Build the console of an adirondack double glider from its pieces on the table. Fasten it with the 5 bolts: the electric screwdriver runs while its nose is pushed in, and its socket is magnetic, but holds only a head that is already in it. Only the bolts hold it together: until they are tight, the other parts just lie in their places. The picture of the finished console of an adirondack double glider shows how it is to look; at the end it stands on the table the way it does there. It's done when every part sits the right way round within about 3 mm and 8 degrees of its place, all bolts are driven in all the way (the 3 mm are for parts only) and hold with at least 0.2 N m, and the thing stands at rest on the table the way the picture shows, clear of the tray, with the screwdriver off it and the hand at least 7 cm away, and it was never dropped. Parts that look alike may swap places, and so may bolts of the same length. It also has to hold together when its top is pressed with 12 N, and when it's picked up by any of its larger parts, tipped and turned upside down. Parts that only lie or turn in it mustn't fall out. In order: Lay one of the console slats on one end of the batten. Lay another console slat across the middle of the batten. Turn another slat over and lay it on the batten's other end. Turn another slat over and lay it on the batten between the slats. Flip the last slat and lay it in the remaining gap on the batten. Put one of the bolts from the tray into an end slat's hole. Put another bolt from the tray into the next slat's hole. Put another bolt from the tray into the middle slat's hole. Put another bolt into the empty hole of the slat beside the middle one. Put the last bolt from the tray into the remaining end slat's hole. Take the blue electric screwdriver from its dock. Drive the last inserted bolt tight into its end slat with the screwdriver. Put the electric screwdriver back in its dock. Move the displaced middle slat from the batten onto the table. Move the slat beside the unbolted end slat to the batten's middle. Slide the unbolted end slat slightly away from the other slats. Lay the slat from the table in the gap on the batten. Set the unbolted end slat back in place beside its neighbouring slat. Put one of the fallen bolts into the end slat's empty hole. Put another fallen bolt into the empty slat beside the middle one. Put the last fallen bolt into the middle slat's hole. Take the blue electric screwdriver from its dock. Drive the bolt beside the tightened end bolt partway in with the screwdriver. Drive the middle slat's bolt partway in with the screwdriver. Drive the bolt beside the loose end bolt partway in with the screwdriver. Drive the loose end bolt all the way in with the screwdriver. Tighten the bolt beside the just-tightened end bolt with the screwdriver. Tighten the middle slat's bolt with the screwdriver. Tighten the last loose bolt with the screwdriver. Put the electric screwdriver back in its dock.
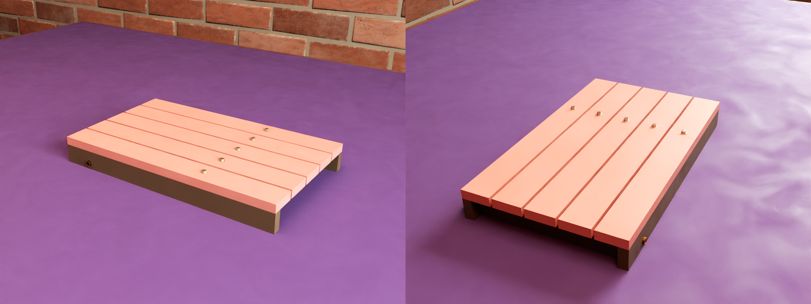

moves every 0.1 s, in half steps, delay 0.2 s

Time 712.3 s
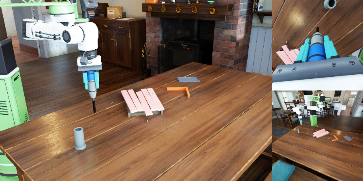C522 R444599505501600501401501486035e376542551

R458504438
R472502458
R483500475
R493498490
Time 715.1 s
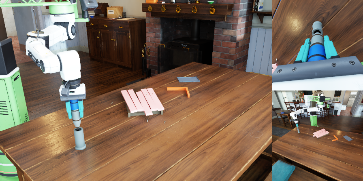C522 R431623485501600500401501486035e380557550

R500512500
R499506501
R499502501
hold
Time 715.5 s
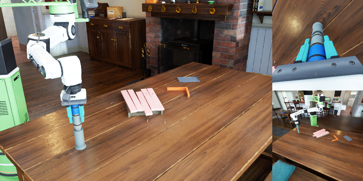C522 R431628485501600500401501486035e380560550

hold
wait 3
R499500499500500500519
hold
hold
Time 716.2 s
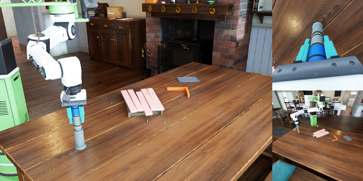C522 R431628486501600501401501486035e380560550

hold
hold
hold
R500498500
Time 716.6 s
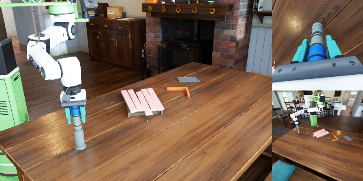C522 R431628485501600501401501486051e380560550

R500488500
R500476503
R501458501
R503440500
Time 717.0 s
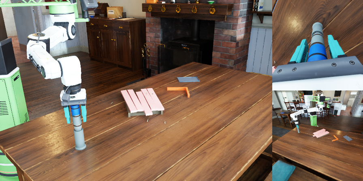C522 R431627485501600500401501486054e380560550

R503428500
R500424500
R500426500
R500434500
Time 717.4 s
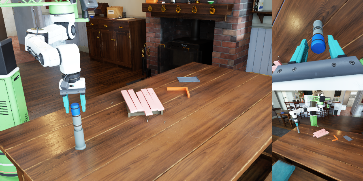C522 R431614486501600500401501486054e380553550

R499450501
R499470501
R499486501
hold
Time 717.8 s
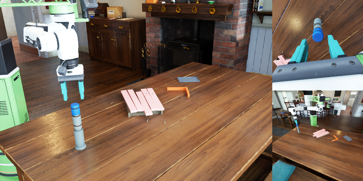C522 R431601486501600500401501486054e380546550

R500498500
hold
hold
hold
hold
hold
hold
hold
R500500500
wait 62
R501502504500496500500
R505504512500490500493
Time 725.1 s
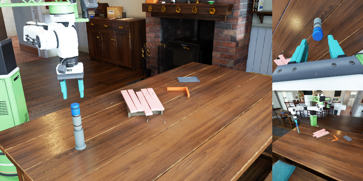C522 R431600486501600500401501486054e380545551

R511508525500480500500
R517514536500468500500
R521522551500454500500
R528528561500444500500
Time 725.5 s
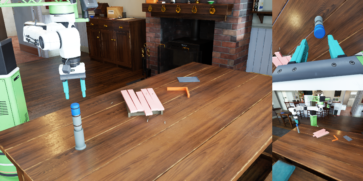C522 R433602489501600500403501475054e378545551

R532528565500440500500
R535528566503440500500
R535528563503440500500
R535528560500438500500
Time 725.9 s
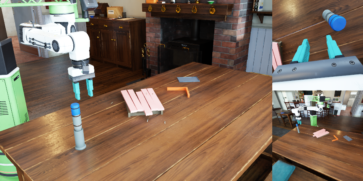C522 R439608502500600500421500438047e373547551

R537528559500438500500
R539530559500438500500
R541530555501438499500
R541526549501438499500
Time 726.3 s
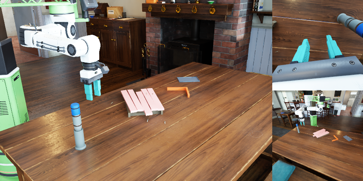C522 R447614515500600501457500410047e372549551

R546526545500440500500
R550528546500440500500
R552526542500438500500
R553524538500438500500
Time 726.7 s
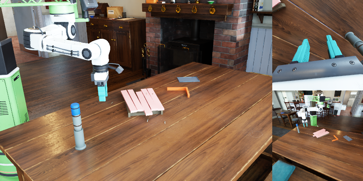C522 R456620526500600501501501400047e377553550

R558526534500438500500
R561528531500438500500
R564528529500438500500
R564528526500440500500
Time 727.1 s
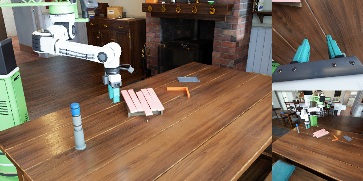C522 R468626534500600501546501411047e386556550

R564530523500440500500
R566530519500438500500
R569528516500438500500
R570526515500438500500
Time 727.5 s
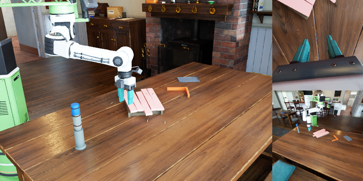C522 R482632539499600501581501441047e399560551

R573526515499438499500
R573528515499440499500
R566526513500446500500
R556522509500454500500
